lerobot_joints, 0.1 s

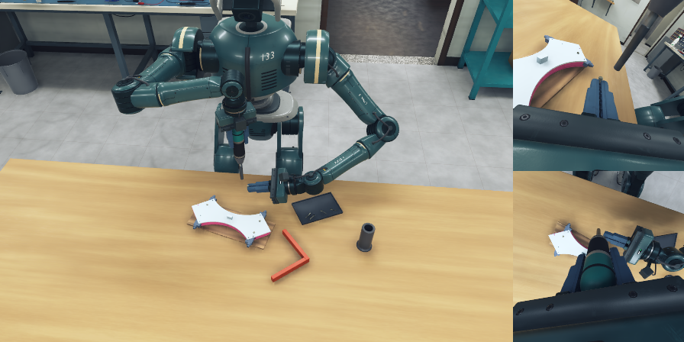R joints 97 18 -81 113 -79 98 -112, 334 -11 264, -1 0 -100, -48 88 1, 36. L joints 28 48 -63 105 -49 38 -80, 351 23 73, -2 -97 -23, -98 -3 21, 2. Torso joints 370. Base. Camera 1281 193 1123, -69 -11 -72, -12 99 -4
{"right_j1.pos": 97.3, "right_j2.pos": 18.3, "right_j3.pos": -80.5, "right_j4.pos": 113.2, "right_j5.pos": -78.7, "right_j6.pos": 97.8, "right_j7.pos": -112.3, "right_grip.pos": 33, "left_j1.pos": 28.3, "left_j2.pos": 47.7, "left_j3.pos": -63.2, "left_j4.pos": 104.9, "left_j5.pos": -49.3, "left_j6.pos": 38.0, "left_j7.pos": -80.4, "left_grip.pos": 1, "t1.pos": 370.3, "forward.pos": 0.0, "left.pos": 0.0, "turn_left.pos": 0.0}

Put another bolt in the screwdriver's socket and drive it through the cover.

{"right_j1.pos": 97.4, "right_j2.pos": 18.3, "right_j3.pos": -80.4, "right_j4.pos": 113.2, "right_j5.pos": -78.6, "right_j6.pos": 97.8, "right_j7.pos": -112.2, "right_grip.pos": 24, "left_j1.pos": 20.7, "left_j2.pos": 43.3, "left_j3.pos": -57.7, "left_j4.pos": 103.2, "left_j5.pos": -46.9, "left_j6.pos": 40.5, "left_j7.pos": -97.3, "left_grip.pos": 0, "t1.pos": 370.5, "forward.pos": 0.0, "left.pos": 0.2, "turn_left.pos": 0.0}
